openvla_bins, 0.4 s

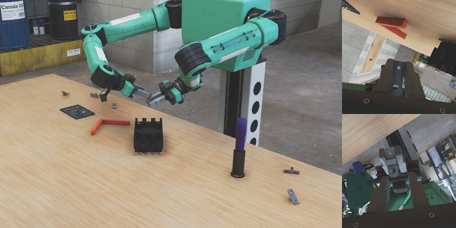R -114 -91 1786, 70 24 67, -47 -55 69, 30. L -88 -50 1824, -86 45 -25, 48 55 -68, 17. Camera 1479, 1 -93 -37

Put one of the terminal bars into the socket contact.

128 128 128 128 128 128 69 122 125 132 127 129 129 0
